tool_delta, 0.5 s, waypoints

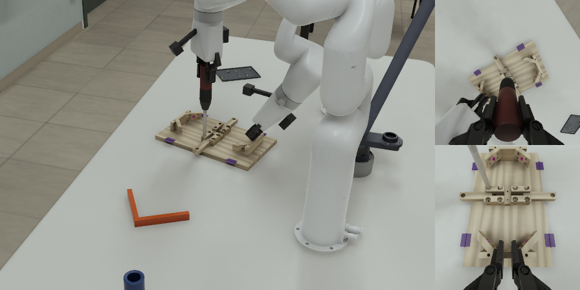R 139 821 1465, -48 83 27, 50 1 86, 11. L -4 660 1497, 0 100 1, -50 -1 87, 34. Camera 896, 2 51 86, 100 -4 0

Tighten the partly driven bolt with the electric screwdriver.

R497503506500500500499 L501498507501500500466
